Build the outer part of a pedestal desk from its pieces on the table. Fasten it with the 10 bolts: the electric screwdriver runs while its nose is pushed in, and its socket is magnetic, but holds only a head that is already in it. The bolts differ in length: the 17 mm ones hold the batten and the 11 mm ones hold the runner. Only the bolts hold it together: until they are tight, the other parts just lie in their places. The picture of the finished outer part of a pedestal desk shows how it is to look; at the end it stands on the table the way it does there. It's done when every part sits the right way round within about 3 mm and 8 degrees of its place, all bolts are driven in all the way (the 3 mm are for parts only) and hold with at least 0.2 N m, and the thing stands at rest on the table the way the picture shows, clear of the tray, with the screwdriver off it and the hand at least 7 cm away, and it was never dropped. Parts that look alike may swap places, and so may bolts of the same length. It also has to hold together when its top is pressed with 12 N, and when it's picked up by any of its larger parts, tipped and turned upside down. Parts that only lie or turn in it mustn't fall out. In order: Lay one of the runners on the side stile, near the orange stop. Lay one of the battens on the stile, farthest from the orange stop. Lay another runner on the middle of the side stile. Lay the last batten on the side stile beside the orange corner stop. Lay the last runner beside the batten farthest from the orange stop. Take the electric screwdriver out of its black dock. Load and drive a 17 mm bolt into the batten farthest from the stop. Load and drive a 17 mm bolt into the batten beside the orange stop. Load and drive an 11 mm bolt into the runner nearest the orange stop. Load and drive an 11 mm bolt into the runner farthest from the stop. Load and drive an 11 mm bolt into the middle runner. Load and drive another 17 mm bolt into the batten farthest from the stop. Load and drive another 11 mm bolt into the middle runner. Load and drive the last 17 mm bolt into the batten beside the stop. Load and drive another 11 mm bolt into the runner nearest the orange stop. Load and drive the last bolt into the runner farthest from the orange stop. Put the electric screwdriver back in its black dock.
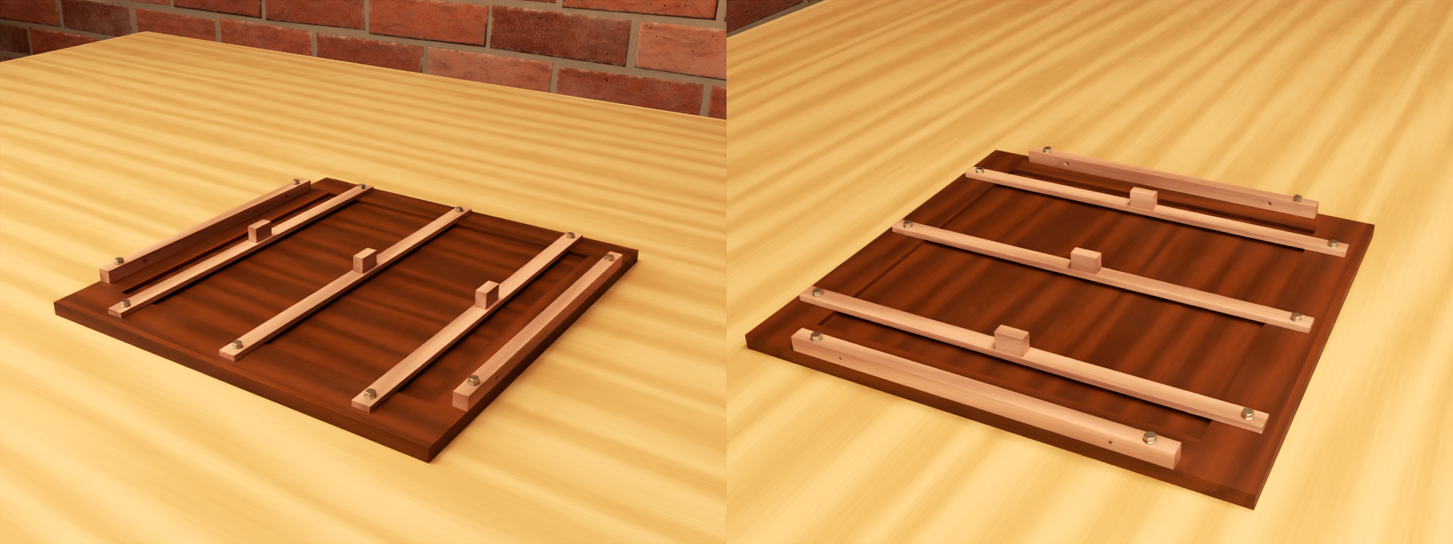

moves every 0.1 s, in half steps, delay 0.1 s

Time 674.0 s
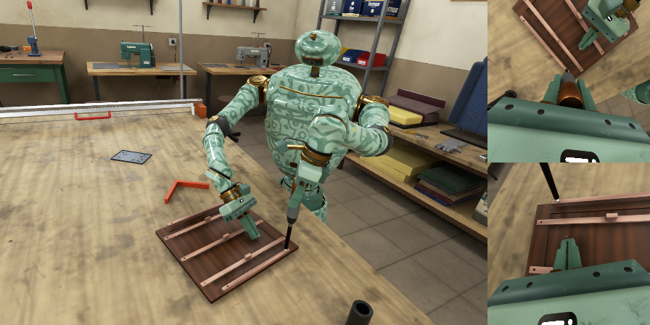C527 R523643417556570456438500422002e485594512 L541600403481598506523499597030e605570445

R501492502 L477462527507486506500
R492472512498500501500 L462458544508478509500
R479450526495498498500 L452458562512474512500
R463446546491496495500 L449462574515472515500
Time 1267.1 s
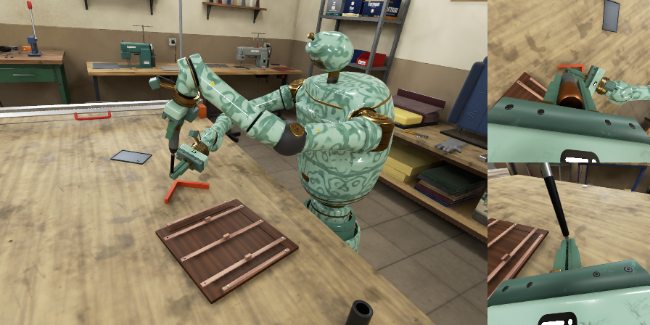C527 R452622460449532420414478546002e501599573 L455580451469590531534480592029e536564422

R503498501 L493502503
L499502503
L511502500
L510500498
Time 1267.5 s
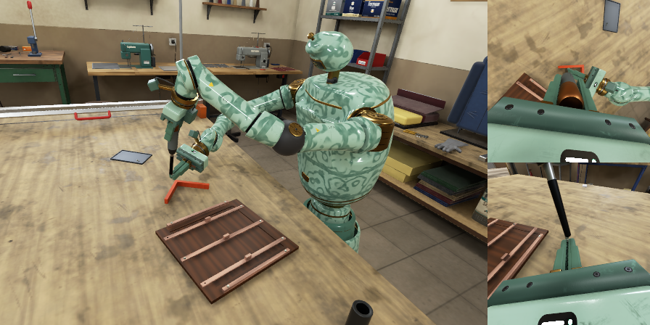C527 R452622460449533421414478546002e501599573 L454581451469590531534481592029e535565422

L500496504
L498496505
R503496501498500501500 L509500501
R502496499 L507500497
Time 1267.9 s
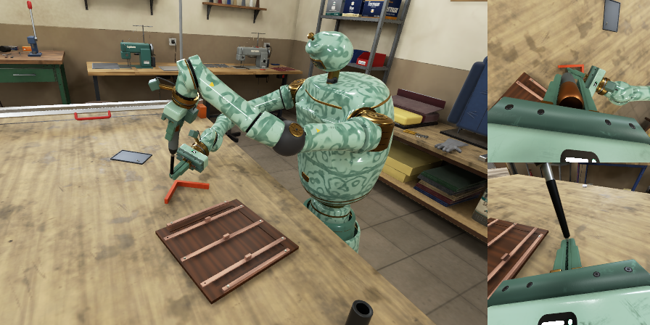C527 R452622460449532420414478547002e501599573 L455580451469590531534481592029e536565422

L496498502
L497496503
L507496501
L506496499
